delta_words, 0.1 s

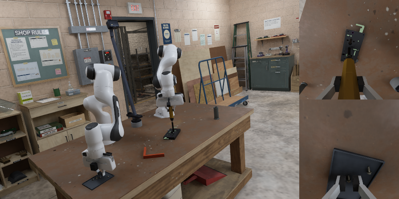R -355 615 1085, 0 100 0, 90 1 -44, 13. L 102 436 1560, 1 100 1, -99 1 17, 28. Camera 643, -3 21 98, 99 13 0

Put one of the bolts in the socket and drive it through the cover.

R right 0 L right 2 near 1 tipaway 0 close 28
